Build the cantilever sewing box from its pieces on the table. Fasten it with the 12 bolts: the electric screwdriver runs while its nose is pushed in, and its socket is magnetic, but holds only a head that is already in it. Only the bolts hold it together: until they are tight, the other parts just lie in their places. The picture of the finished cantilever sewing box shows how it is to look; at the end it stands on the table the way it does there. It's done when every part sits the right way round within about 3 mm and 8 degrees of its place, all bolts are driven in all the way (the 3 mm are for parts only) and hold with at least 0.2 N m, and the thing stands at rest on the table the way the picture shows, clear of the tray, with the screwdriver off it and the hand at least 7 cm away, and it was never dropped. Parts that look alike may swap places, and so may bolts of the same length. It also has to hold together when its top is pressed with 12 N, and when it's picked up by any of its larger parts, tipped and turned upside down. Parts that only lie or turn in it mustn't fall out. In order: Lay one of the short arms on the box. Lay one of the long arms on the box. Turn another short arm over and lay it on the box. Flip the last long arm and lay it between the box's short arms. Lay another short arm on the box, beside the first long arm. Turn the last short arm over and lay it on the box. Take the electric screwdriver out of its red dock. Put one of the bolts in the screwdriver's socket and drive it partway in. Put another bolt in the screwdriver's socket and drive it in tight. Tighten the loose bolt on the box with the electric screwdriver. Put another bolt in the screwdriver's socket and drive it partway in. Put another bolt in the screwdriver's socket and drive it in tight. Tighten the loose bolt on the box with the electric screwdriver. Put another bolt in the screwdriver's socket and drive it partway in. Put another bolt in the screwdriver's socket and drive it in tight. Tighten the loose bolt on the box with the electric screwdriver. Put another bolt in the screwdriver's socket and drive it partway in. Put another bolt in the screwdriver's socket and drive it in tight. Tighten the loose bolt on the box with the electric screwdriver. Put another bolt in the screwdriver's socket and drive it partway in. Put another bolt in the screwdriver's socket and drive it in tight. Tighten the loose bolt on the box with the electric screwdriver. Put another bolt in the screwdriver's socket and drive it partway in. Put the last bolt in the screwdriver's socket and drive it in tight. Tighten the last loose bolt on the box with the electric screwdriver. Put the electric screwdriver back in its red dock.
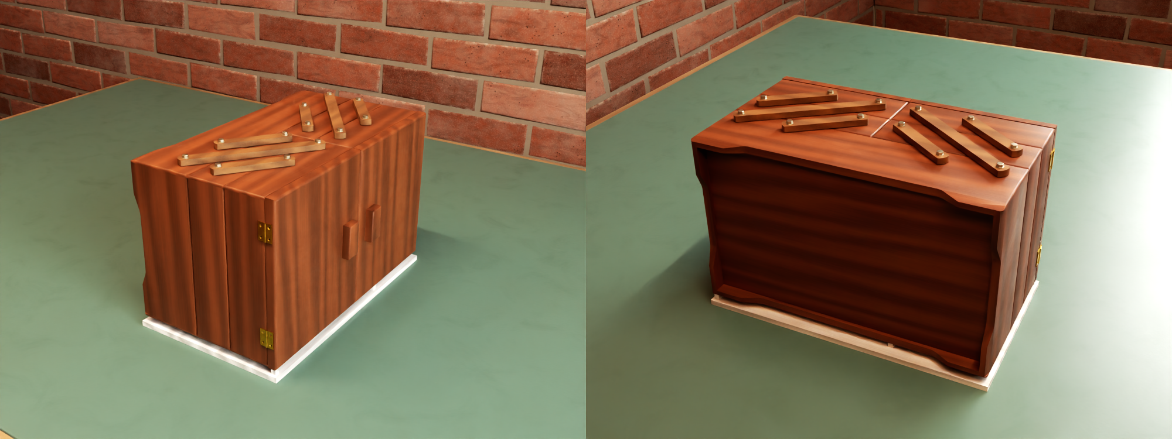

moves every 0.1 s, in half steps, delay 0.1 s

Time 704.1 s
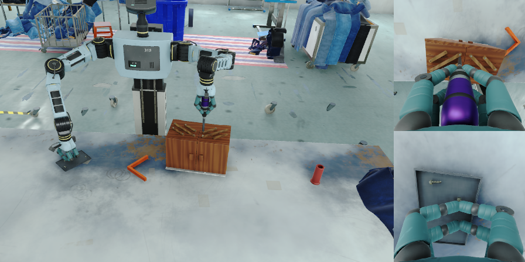C534 R349770567498600500416499554000t519495608i519505608m481506608r481494608e329669628 L521683563500600502400500500008t519512630i519488630m481494629r481504629e547648631

R500482504 Li506540464m502526483r502474481
R500488502 Li506540464m502526483r502474481
Li506540464m502526483r502473481
Li506540464m502526483r502473481
Li506540464m502526483r502474481
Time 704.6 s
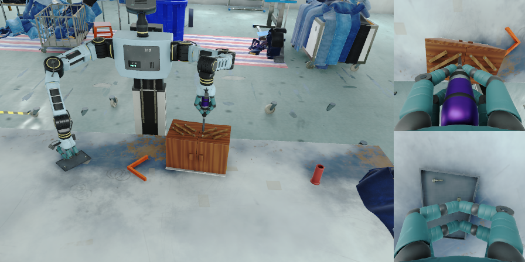C534 R349767567498600500416499554000t519495608i519505608m481506608r481494608e328668628 L521683563500600502400500500008t518512630i519488630m481494629r481504629e547648631

Li506540464m502526483r502474481
Li506540464m502526483r502473481
Li506540464m502526483r502473481
Li506540464m502526483r502473481
Li506540464m502526483r502473481
Li506540464m502526483r502473481
Li506540464m502526483r502473481
Li506540464m502526483r502473481
Li506540464m502526483r502473481
R502488504498496498500 L490496505500500502500i506540464m502526483r502473481
R506470504498490496500 L477496510502502504500i506540464m502526483r502473481
R517462507497480492500 L459496515501502508500i506540464m502526483r502473481
R531464513497470488500 L444496518503502512500i506540464m502526483r502473481
R541474515495462484500 L432496519503502514500i506540464m502526483r502473481
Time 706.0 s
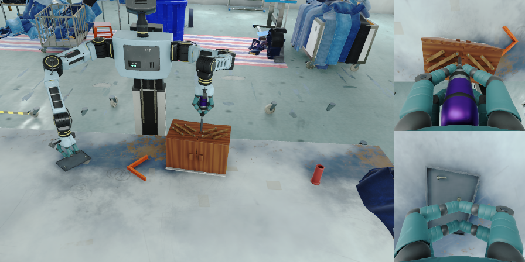C534 R351763567501600499412502548000t519495608i519505608m481506608r481494608e325666631 L516683564498600503400498501008t518512630i519488630m481494629r481504629e546648631

R547480516493458481500 L422494520505504516500i506540464m502526483r502473481
R549486516491456481500 L416496519505504516500i506540464m502525483r502473481
R551486518489456483500 L414496521505504518500i506540464m502525483r502473481
R551486518487456483500 L412496521505504518500i506540464m502525483r502473480
R551486518487456483500 L412494521505504518500i506540464m502525483r502473480
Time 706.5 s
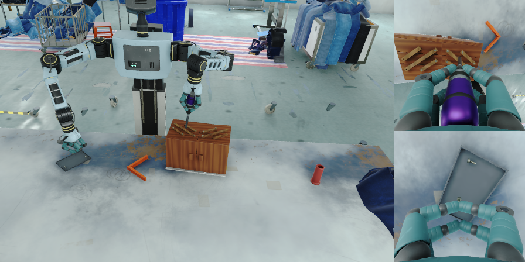C534 R362759570514599495403515518000t519495608i519505608m481506608r481494608e322666634 L499683568486599506401486503008t518512630i519488630m481494629r481504629e544649628

R549486518487458483500 L410494521505504518500i506540464m502525483r502473480
R551486518485458483500 L408494521504504520500i506540464m502525483r502473480
R551488518483458483500 L408496521504502520500i506540464m502525483r502473480
R549490518483458485500 L410494523504502520500t498475484i507540466m500530476r503475483e479502480
R551488516481458484500 L412496523504504520500i507540466r503475483
